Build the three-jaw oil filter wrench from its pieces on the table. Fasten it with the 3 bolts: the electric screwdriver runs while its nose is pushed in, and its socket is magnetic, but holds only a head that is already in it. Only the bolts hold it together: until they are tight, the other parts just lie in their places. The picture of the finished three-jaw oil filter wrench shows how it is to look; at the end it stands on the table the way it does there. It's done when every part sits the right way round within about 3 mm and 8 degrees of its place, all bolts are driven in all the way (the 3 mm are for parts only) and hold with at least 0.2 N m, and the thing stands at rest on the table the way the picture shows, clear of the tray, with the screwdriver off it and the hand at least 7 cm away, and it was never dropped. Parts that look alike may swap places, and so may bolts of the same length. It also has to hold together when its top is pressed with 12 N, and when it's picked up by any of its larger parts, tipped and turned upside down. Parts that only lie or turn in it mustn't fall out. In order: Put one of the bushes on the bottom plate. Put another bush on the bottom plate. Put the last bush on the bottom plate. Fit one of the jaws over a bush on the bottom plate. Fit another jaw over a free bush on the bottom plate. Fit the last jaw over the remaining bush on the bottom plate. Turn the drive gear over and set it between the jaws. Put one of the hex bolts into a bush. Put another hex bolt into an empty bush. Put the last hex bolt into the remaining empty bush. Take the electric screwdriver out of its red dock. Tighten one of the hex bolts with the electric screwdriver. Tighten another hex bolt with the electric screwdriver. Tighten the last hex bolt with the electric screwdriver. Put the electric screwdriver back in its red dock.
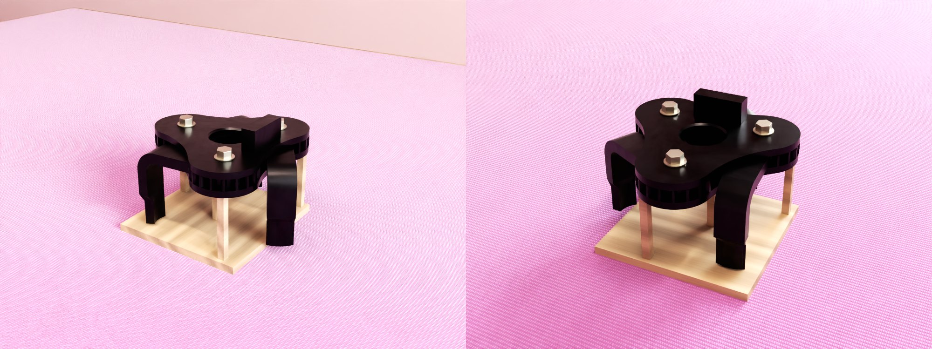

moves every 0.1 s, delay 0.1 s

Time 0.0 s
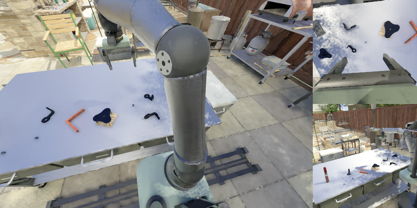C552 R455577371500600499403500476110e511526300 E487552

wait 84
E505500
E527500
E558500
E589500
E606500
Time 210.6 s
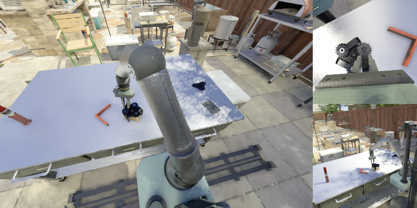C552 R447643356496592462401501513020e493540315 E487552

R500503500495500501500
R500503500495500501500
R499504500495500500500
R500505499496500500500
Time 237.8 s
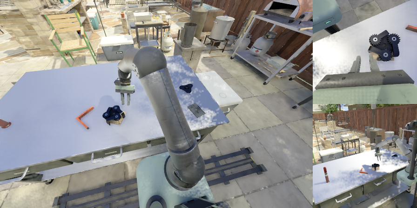C552 R447636356493584446401501513025e497543322 E487552

B499433501
B498431501
B498430501
B499430501
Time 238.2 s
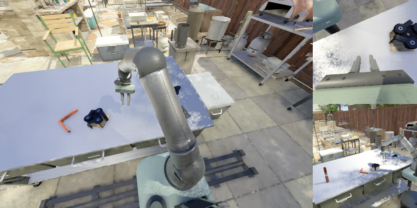C552 R447636356493584446401501513025e498543322 E487552

B499430501
B498430502
B498431502
B498434501
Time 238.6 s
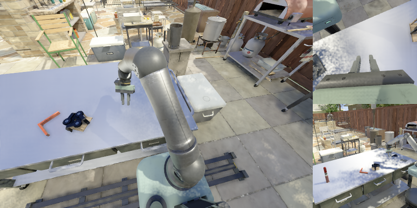C552 R447636356493584446401501513025e497543322 E487552

B499437501
B499440501
B498443501
B498448501
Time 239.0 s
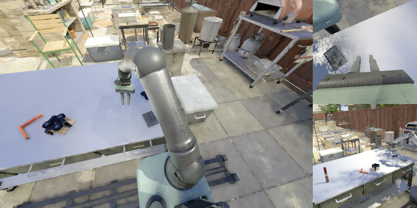C552 R447636356493584446401501513025e497543321 E487552

B499454501
B499460501
B499466500
B499472500
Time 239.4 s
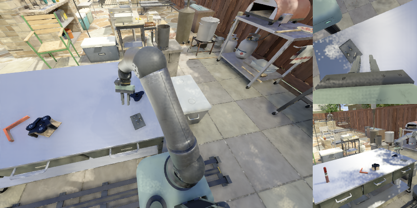C552 R447636356493584446401501513025e495543321 E487552

B499478500
B500485501
B500492501
hold
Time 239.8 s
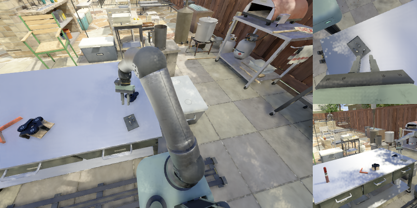C552 R447636356493584446401501513025e494543321 E487552

hold
hold
hold
hold
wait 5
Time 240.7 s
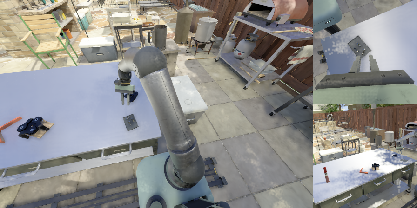C552 R447636356493584446401501513025e494543321 E487552

hold
R501501503500499502500
R503502508500498505500
R505503516499496510511
R508504525498493517500
R510506535499492523500
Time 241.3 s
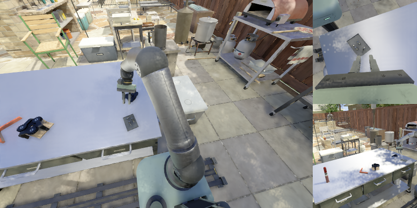C552 R449637361486582444401489508036e498546327 E487552

R511506540500491526500
R511506542501490528500
R512506543503491529500
R512506544505492529500
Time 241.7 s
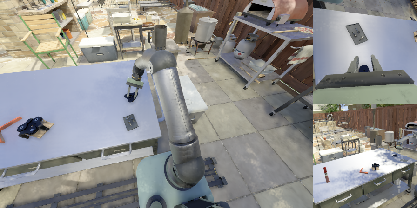C552 R454639379463572441413451494036e509557342 E487552

R510505544506493528500
R510505543506494528500
R511506540507495527500
R511510534507497523500
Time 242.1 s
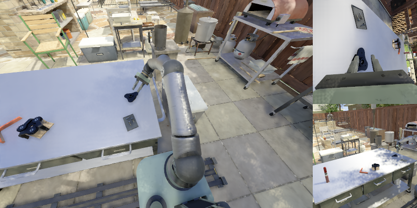C552 R459641398441556441443420481036e520576355 E487552

R507513525506498518500
R503516514504499511500
R500520505502500505500
R499518501
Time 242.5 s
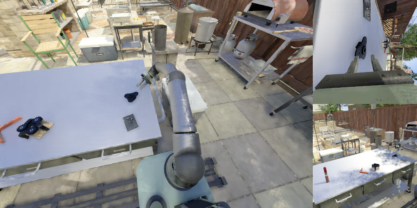C552 R461648408431545443464411473036e524589360 E487552

R498513499
R498506499500500500500
hold
R500501500
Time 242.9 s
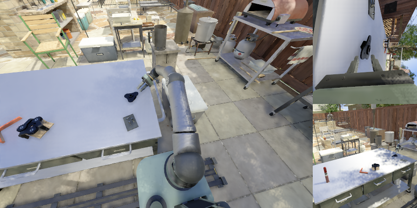C552 R461652408431545444465411473036e523591360 E487552

hold
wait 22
R499501499
R498504498
R495506496
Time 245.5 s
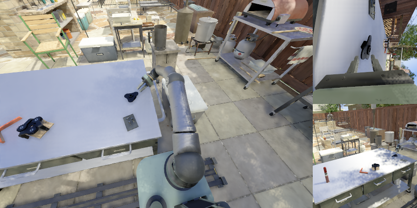C552 R461653407431545444465411473036e523591360 E487552

R492507494500501500500
R491506492
R491504493
R492501494
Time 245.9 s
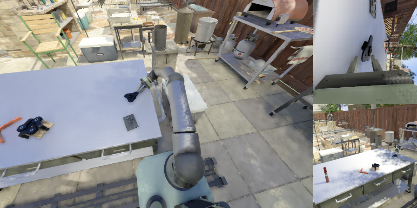C552 R457656404430545444464411473036e522590360 E487552

R494499495
R496499496500500500496
R499498498
R499496499500500500494
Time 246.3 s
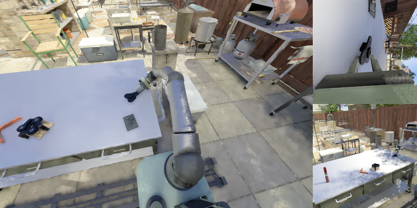C552 R455655403430545444464411473032e522588359 E487552

R498494499
R497494498500500500494
R497494498
R497495498500500500494
